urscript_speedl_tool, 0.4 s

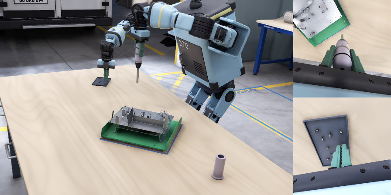R -220 757 2076, -1 100 -8, 100 1 -1, 2. L -10 445 1610, 0 100 0, -46 0 89, 36. Base. Camera 1546, 2 39 92, 100 -6 0

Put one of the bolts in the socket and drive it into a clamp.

speedl(in_tool([-0.142, 0.060, -0.022, 0.14, -0.25, -1.06]), a=5) # right
rq_move(255) # right
speedl(in_tool([0.000, 0.000, 0.000, 0.00, 0.00, 0.00]), a=5) # left
rq_move(255) # left
set_base([0.000, 0.000, 0.000])
